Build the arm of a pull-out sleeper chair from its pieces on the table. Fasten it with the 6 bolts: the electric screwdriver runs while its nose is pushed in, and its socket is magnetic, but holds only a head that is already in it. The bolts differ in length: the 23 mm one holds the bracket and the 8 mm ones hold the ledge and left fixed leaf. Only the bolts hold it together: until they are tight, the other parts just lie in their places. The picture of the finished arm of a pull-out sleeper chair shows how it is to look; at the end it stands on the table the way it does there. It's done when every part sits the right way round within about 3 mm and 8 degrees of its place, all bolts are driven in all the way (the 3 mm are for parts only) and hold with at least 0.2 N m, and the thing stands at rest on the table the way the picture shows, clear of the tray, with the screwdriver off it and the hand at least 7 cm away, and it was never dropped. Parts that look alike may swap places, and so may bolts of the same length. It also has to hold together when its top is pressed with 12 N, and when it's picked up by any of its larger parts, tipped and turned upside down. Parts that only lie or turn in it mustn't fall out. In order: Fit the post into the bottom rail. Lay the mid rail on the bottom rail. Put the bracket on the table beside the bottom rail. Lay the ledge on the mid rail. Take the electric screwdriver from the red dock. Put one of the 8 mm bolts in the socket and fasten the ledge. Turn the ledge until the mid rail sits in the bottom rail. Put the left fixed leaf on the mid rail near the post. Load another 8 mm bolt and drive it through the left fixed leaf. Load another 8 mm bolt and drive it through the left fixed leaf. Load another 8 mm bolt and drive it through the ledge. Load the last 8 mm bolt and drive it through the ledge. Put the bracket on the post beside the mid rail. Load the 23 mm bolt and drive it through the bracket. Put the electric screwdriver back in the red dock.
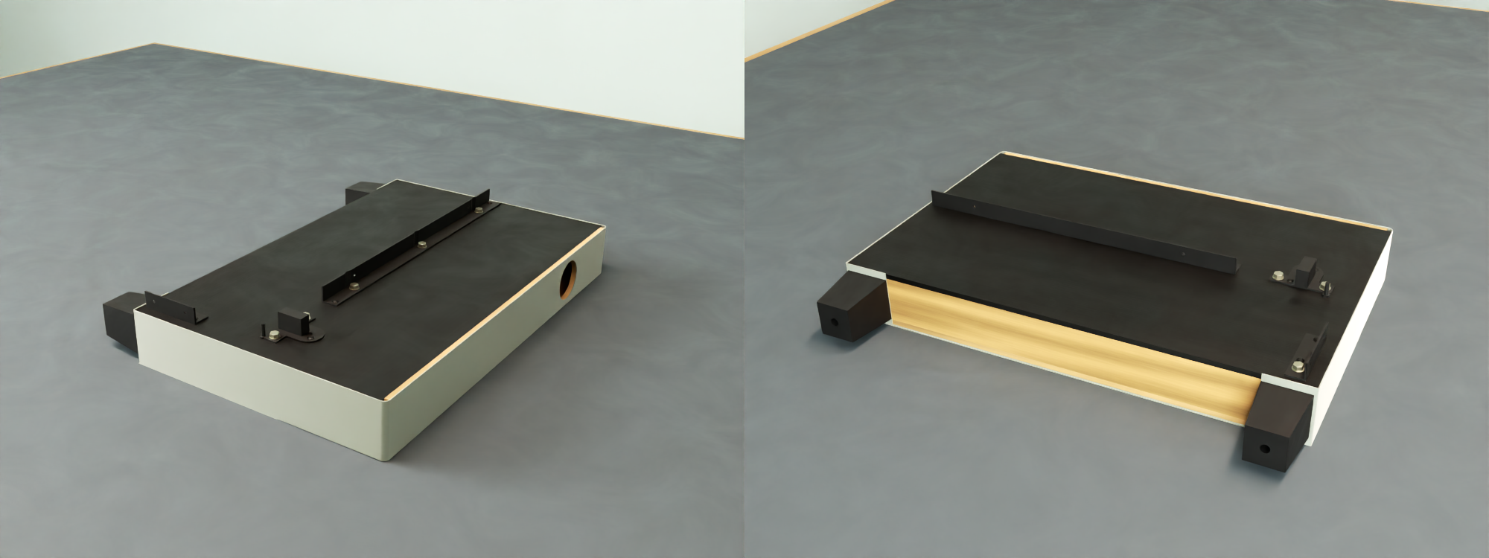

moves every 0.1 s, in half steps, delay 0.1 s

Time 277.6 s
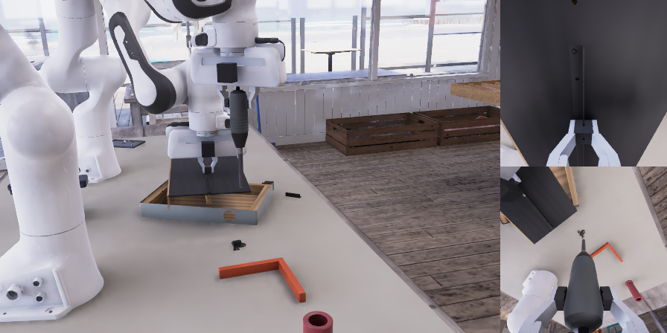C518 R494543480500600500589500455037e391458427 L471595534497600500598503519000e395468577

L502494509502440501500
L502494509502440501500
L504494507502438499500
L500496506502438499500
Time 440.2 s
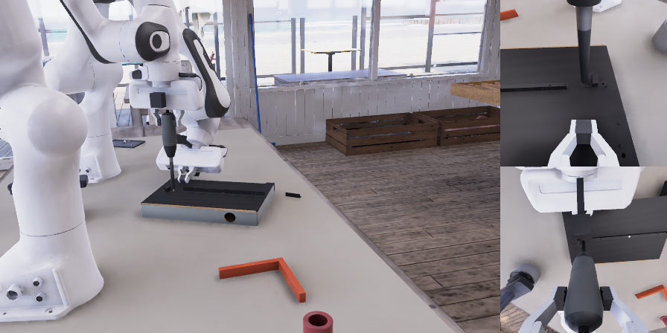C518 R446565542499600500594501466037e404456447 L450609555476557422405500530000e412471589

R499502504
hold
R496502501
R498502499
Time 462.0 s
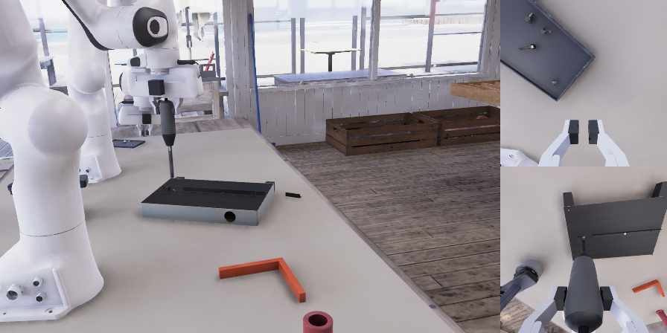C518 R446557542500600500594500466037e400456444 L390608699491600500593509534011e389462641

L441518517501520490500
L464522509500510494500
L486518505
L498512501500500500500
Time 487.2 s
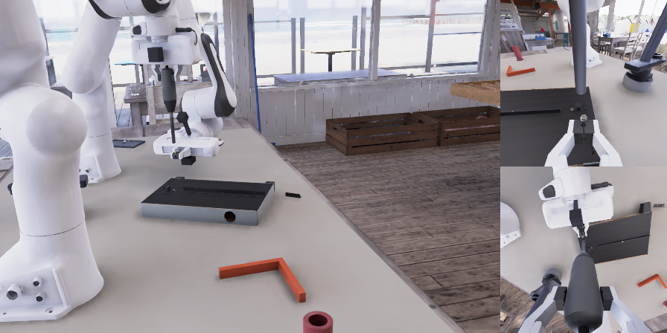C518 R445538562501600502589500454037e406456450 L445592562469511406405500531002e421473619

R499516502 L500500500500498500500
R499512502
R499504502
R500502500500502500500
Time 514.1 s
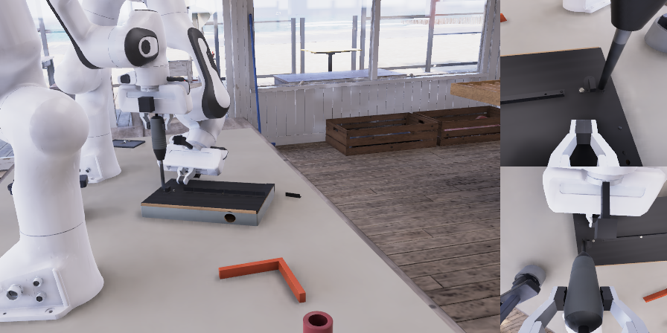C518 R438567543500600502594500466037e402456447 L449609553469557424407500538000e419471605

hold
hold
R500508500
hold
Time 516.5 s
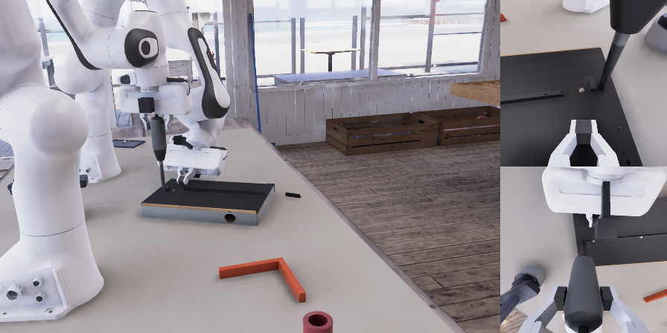C518 R438568543501600503594500466037e402456447 L449609553469557424407500538000e419471605

R499480498
R498464499
R499452502
R502458501
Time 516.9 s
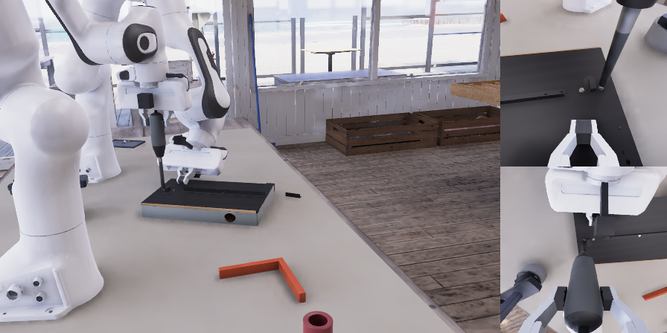C518 R438564543501600503594500466037e400456445 L449609553469557424407500538000e419471605

R500470500
hold
R500494500
hold
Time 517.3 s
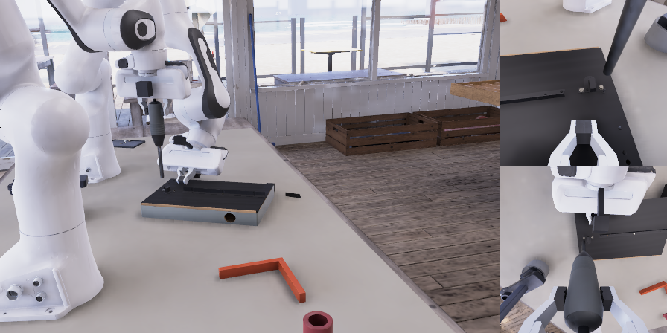C518 R438557543501600503594500466037e397456442 L449609553469557424407500538000e419471605

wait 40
L500502500
L499494502
L502482507
L507466512
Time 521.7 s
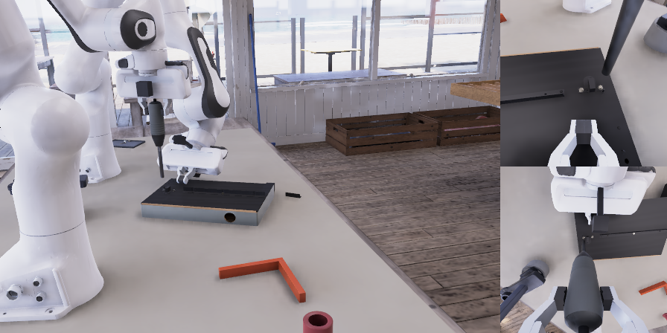C518 R438558543501600503594500466037e397456442 L449608553469557424407500538000e418471606

L512460526
L520472551505502497500
L527488576508504494500
L531498591510506494500
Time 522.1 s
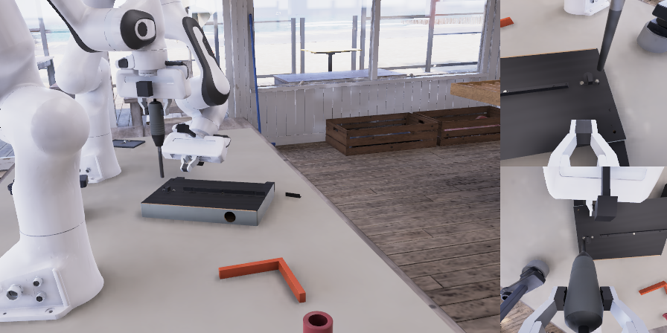C518 R438558543500600503594500466037e397456442 L452601561469559426408501539000e412467608

L534502598510506494506
L534504598510506492500
L533506600510504492500
L531506599512504493500
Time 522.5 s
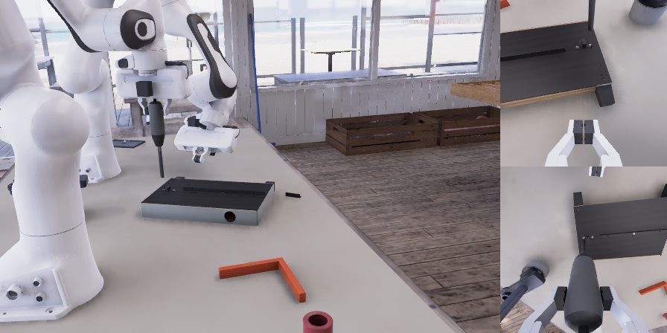C518 R438558543501600503594500466037e397456442 L458602579469565430409502542002e412466613

L526508598512506493500
L520506596512506493500
L515506597512504493505
L510504600512504493500
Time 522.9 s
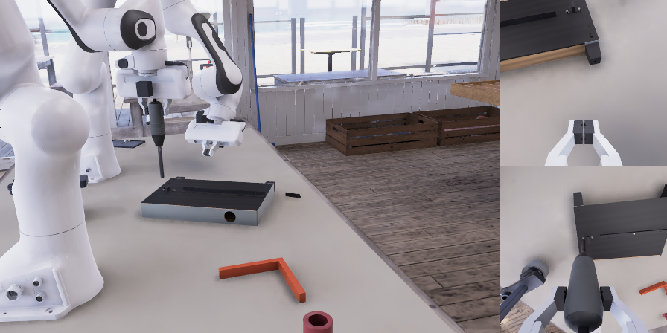C518 R438558543501600503594500466037e397456442 L464603602471573438411504546004e413467618

L504504600510506492500
L498504601510506492500
L493506597512506493500
L488506598512504493500
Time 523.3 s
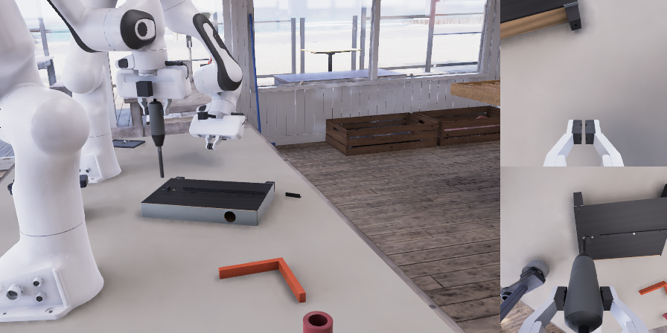C518 R438558543501600503594500466037e397456442 L464604624473579445413505550004e412467623

L482504599512504493504
L474504599512504493500
L468504597512506493500
L464504594512506493500
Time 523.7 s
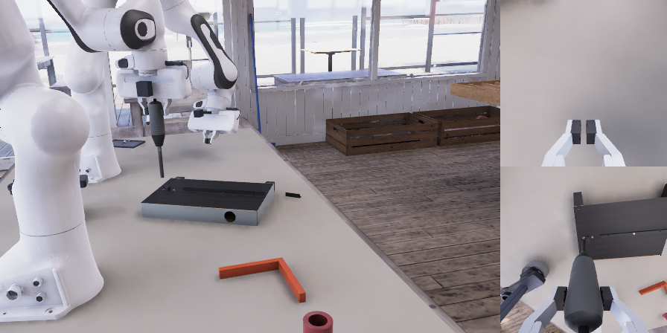C518 R438558543500600503594500466037e397456442 L460605644476585453415505553006e411467628

L461504591512504493500
L458504588512504493500
L452504587510504492503
L449504584510506492500
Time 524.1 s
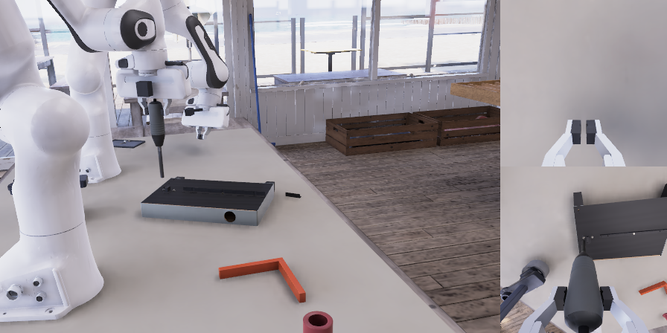C518 R438558543500600503594500466037e397456442 L451605664479589460418505557008e408467632

L443504582512506493500
L438502579512506493500
L434502576512504493500
L429504570512504495500
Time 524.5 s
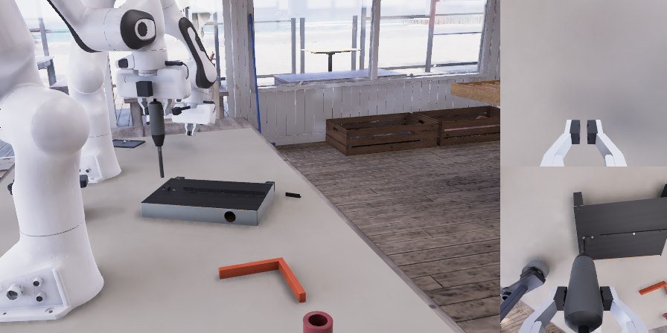C518 R438558543500600503594500466037e397456442 L439606681482593468420506560008e405466636

L426506567512504495505
L421506564512504493500
L418504559512504493503
L416504552512506493500
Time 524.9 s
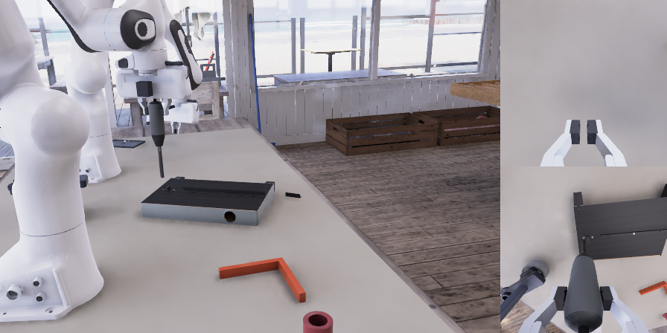C518 R438558543500600503594500466037e397456442 L423607695486596476423505563008e401466640

L413506547512506493500
L410504542512504495500
L409504538512504495500
L406504535510504492500
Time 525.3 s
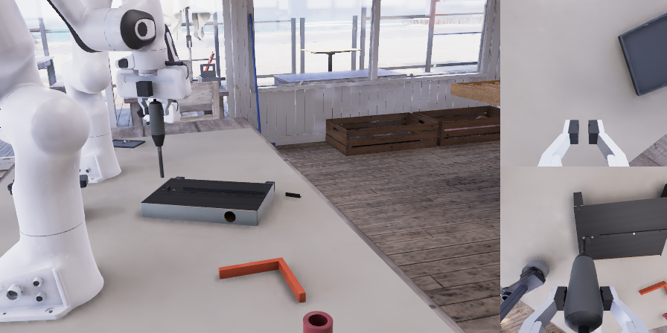C518 R438558543500600503594500466037e397456442 L407608704490598483425503566011e395465644

L403504530510504492500
L402502526512504493500
L403502524512504495505
L401504523512504495500
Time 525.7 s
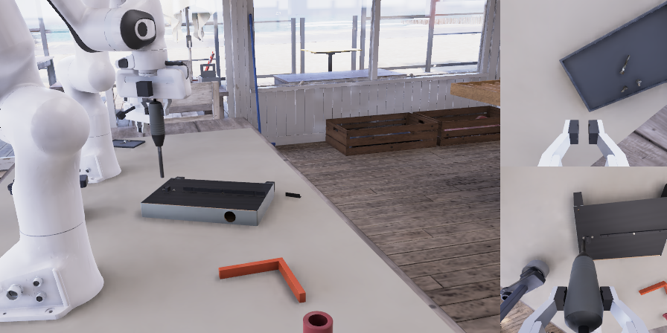C518 R438558543500600503594500466037e397456442 L384608711496600493428502570011e389465648

L406508520510504494500
L425514517507502496497
L449518511505502497500
L476518506
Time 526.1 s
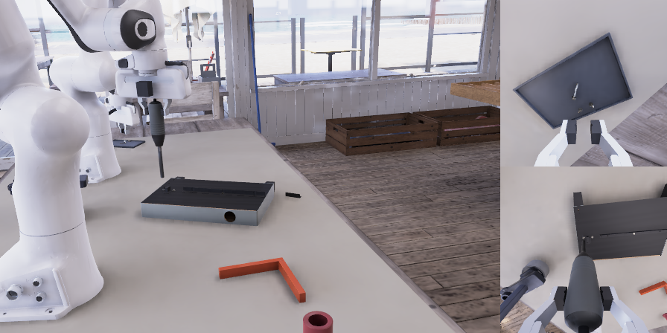C518 R438558543500600503594500466037e397456442 L366611715499600499430501572016e382466654

L493514504
L502508501502498501500
hold
hold
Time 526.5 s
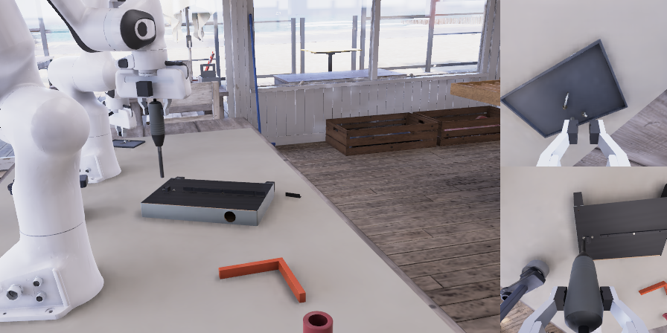C518 R438558543501600503594500466037e397456442 L364613716500600500430500572013e381468657

L500500500
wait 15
L499502502
L499506502
L500512500
L500518500
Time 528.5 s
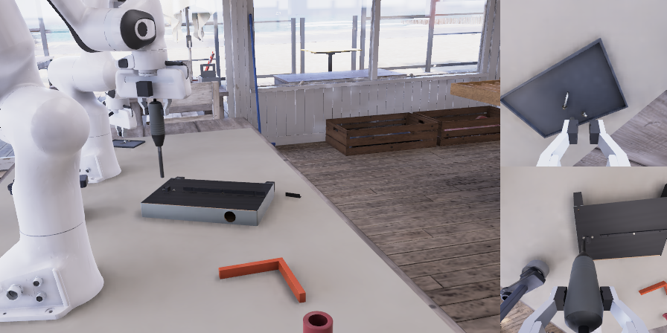C518 R438558543501600503594500466037e397456442 L364613716500600500430500572013e381468658

L500520500
L499518502
L500516500
L502512501e506508510
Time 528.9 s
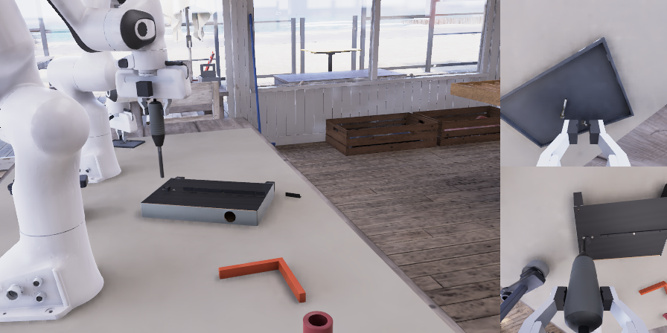C518 R438558543501600503594500466037e397456442 L364617716500600500430500572013e381471661

L500508500
hold
L498502499
hold
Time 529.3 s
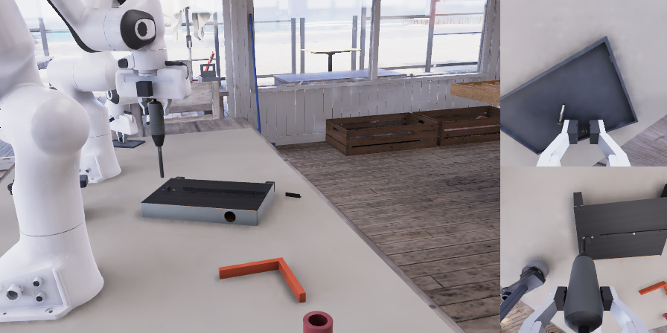C518 R438558543501600503594500466037e397456442 L364619716500600500430500572013e382472663

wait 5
L500500500500500500497
hold
hold
L500500500500500500497
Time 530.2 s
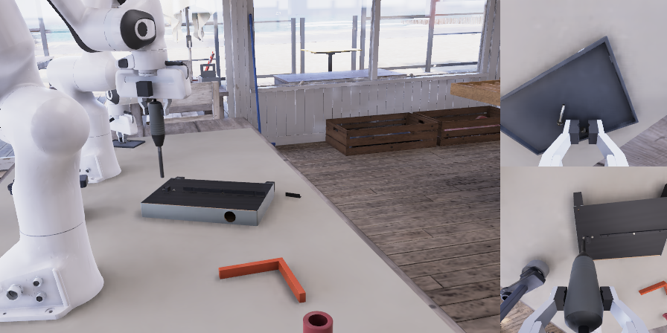C518 R438558543501600503594500466037e397456442 L364619716500600500430500572010e382472663

hold
hold
hold
L500500500500500500497
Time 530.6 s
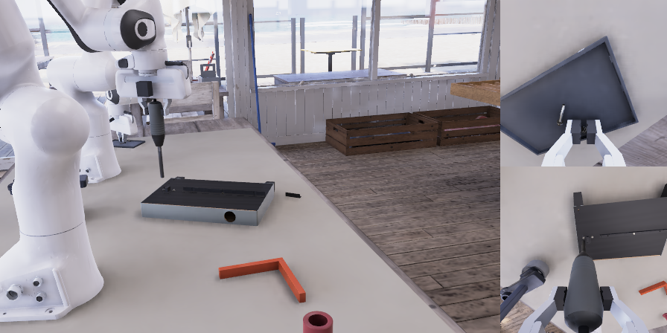C518 R438558543501600503594500466037e397456442 L364619716500600500430500572007e382472663

hold
hold
L500500500500500500507
hold
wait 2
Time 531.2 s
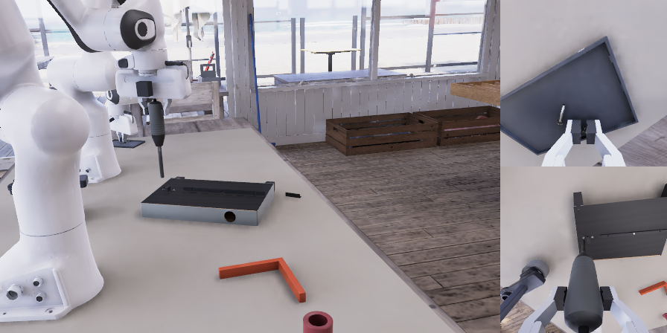C518 R438558543501600503594500466037e397456442 L364619716500600500430500572006e382472663

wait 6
L500496500
L500492500500502500500
L498488499500510500500
L492488498500522500500
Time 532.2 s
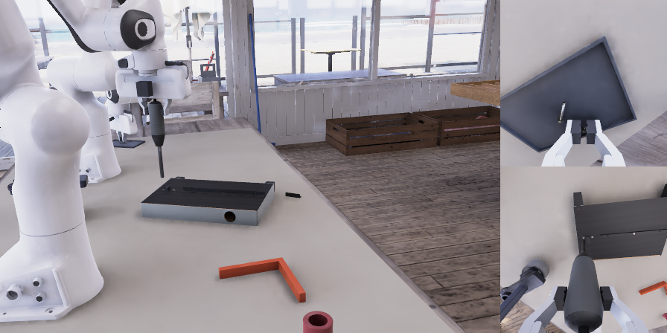C518 R438558543501600503594500466037e397456442 L364618716500600500431500573006e382472663

L486492496500540500500
L480496497500552500500
L478500496500558500500
L477500494500558500500
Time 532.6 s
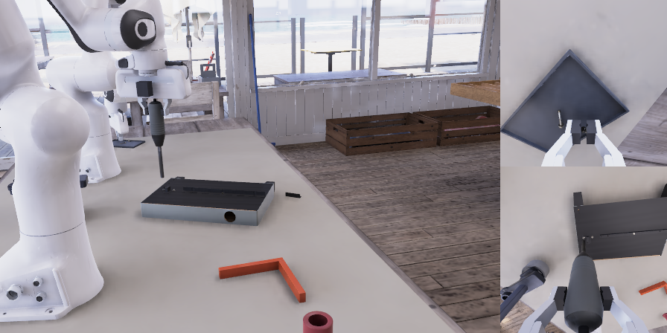C518 R438558543500600503594500466037e397456442 L361617715500600500457500590006e379470661

L481502495501552498500
L485504496501540498500
L490508497500522500500
L496512499
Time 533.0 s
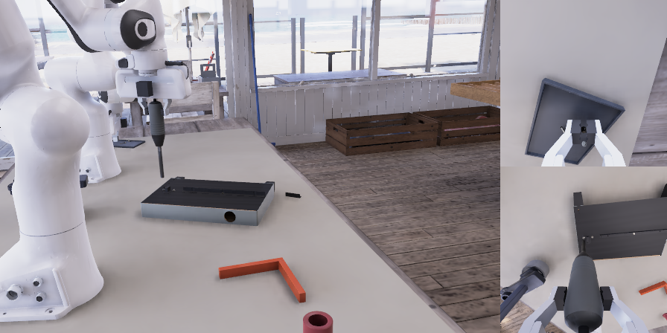C518 R438558543500600503594500466037e397456442 L357617714500600500491500600006e373470661

L500510500
L500506500500500500500
L500502500500502500500
L500502500500502500515
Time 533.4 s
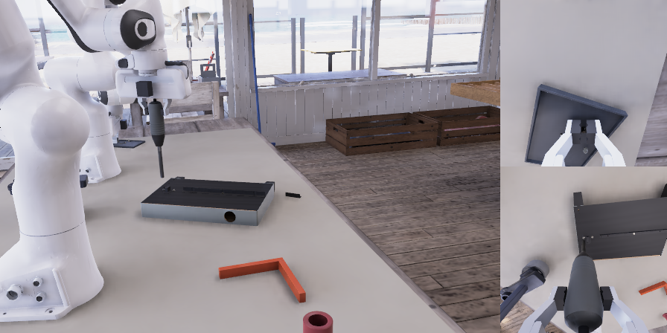C518 R438558543501600503594500466037e397456442 L357619714500600500492500600006e372471663

L500500500500500500505
hold
hold
hold
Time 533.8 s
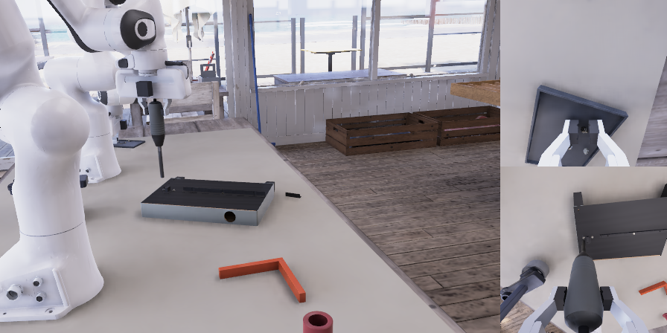C518 R438558543501600503594500466037e397456442 L357619714500600500493500600011e372471663

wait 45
L500494500
L502486501500500500503
L510478501
L518474501
L522476502500500500497
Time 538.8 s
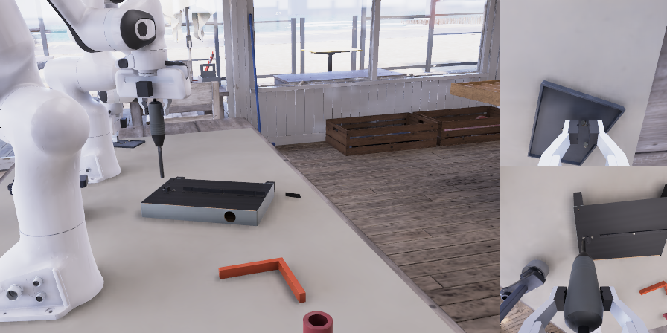C518 R438558543501600503594500466037e397456442 L358617714500600500493500600014e373470661

L522484502
L514494502
L506498502500500500497
L500500500
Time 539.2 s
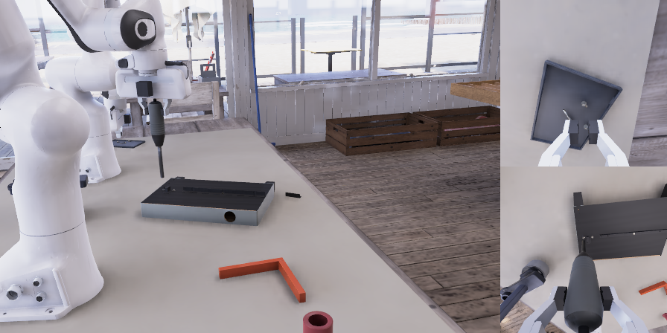C518 R438558543501600503594500466037e397456442 L362613715500600500493500600011e375467657

hold
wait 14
L500500500500498500500
L500500500500494500500
L499500502500484500500
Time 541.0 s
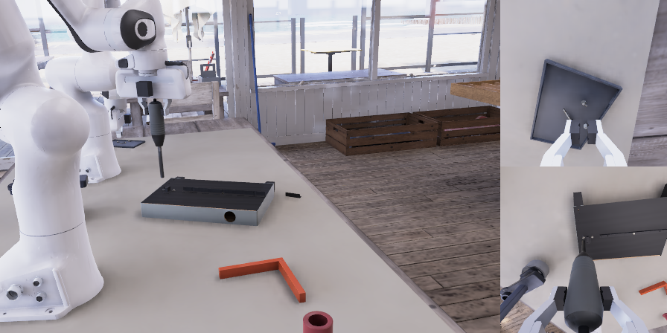C518 R438558543501600503594500466037e397456442 L362613715500600500492500600008e375467657

L501500504500472500500
L501500504500464500500
L501500504500460500500
L501500504500464500500
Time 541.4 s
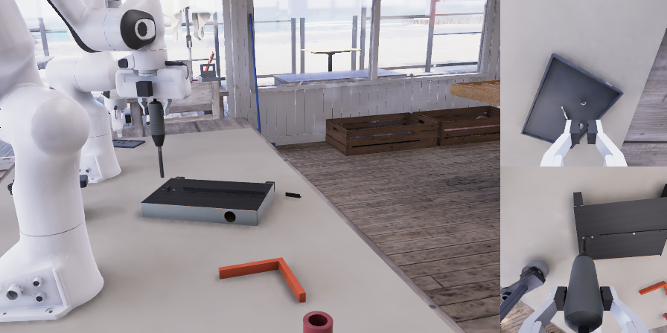C518 R438558543501600503594500466037e397456442 L362613715500600500478500597008e376468657

L499500502500474500500
L499500502500486500500
L500500500500494500500
L500500500
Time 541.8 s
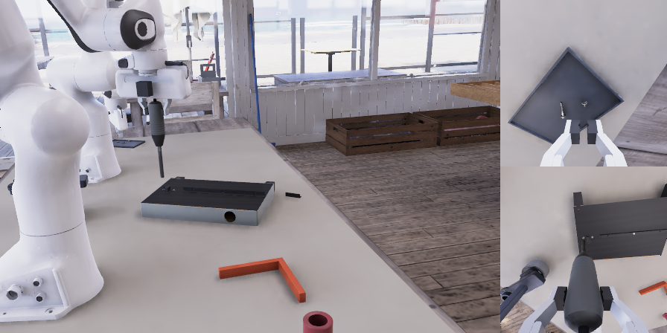C518 R438558543501600503594500466037e397456442 L362613716500600500455500589008e378468658

L500500500
hold
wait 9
L500504500500498500500
L500508500500496500500
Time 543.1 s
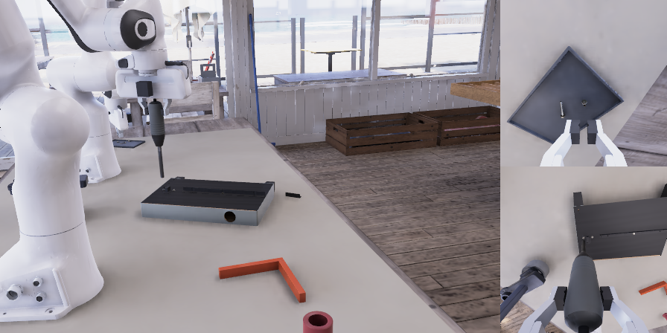C518 R438558543501600503594500466037e397456442 L362613716500600500454500589008e378468658

L500510500500494500500
L499510502500494500500
L500510500
L500510500500496500500
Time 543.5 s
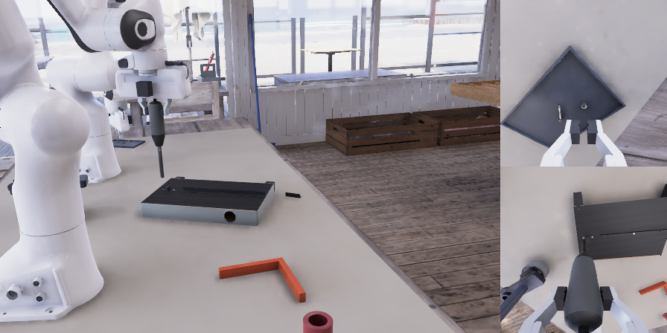C518 R438558543501600503594500466037e397456442 L362615716500600500451500587008e378469660

L502510501
L500510500
L500508500
L499508502
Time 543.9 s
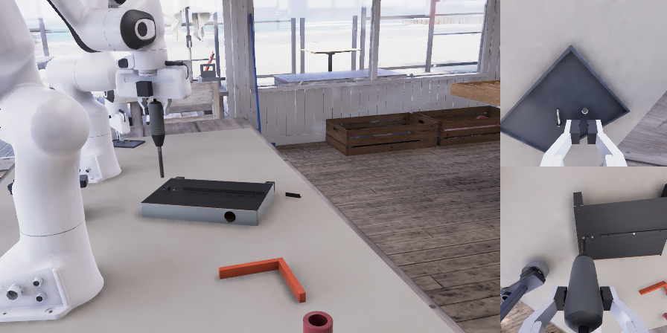C518 R438558543501600503594500466037e397456442 L362617716500600500450500586008e378471662

L500506500
L500504500
L500504500
hold
